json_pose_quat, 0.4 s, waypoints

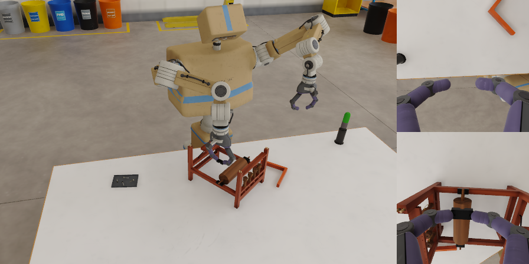R 468 -222 193, 3 3 -100, -92 -39 -4, 25, tips 0 -22 130, 0 19 131. L 361 289 247, 0 -1 -100, -26 -96 1, 35, tips 0 26 130, 0 -25 131. Base. Camera 1298 -749 1006, -73 38 -56, 45 89 1
{"right": {"position": [0.468, -0.222, 0.193], "rotation": [0.020, -0.834, 0.552, -0.004], "gripper": 0.025, "thumb": [0.000, -0.022, 0.130], "index": [0.000, 0.019, 0.131]}, "left": {"position": [0.361, 0.289, 0.247], "rotation": [0.003, 0.991, -0.133, 0.000], "gripper": 0.035, "thumb": [0.000, 0.026, 0.130], "index": [0.000, -0.025, 0.131]}, "base": [0.000, 0.000, 0.000]}

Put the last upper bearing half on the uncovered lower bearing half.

{"right": {"position": [0.472, -0.224, 0.138], "gripper": 0.010, "thumb": [0.000, -0.012, 0.125], "index": [0.000, 0.004, 0.124]}, "left": {"position": [0.360, 0.289, 0.248]}}
